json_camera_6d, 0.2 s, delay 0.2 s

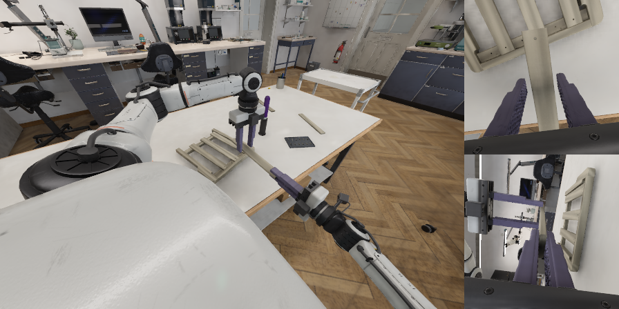R 150 66 550, -57 -55 61, 0 75 67, 9. L 53 -35 644, 0 74 67, 82 -38 43, 46. Base. Head 55 42. Camera 1316, 0 -74 -67
{"right": {"position": [0.150, 0.066, 0.550], "rotation": [0.819, -0.383, 0.427, 0.000, 0.745, 0.667], "gripper": 0.009}, "left": {"position": [0.053, -0.035, 0.644], "rotation": [-0.575, -0.551, 0.605, 0.818, -0.384, 0.428], "gripper": 0.046}, "base": [0.000, 0.000, 0.000], "head": [0.961, 0.733]}

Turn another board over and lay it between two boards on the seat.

{"right": {"position": [0.150, 0.065, 0.550], "rotation": [0.819, -0.383, 0.427, -0.001, 0.744, 0.668], "gripper": 0.006}, "left": {"position": [0.053, -0.035, 0.645], "rotation": [-0.575, -0.547, 0.608, 0.818, -0.389, 0.423], "gripper": 0.040}, "base": [0.000, 0.000, 0.000], "head": [0.960, 0.733]}
